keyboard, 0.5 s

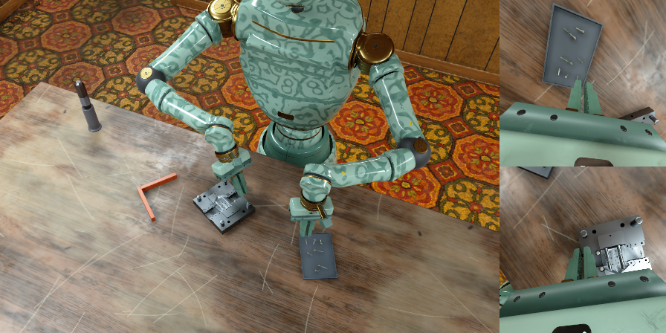R -44 1222 905, 29 88 -37, -78 0 -63, 6. L 138 1214 754, -8 99 -13, -99 -9 -9, 7. Base. Camera 1279, -1 77 63, 100 2 0

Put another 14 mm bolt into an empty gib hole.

R> x6 L> d5 f22 s6 k3 e3 l4
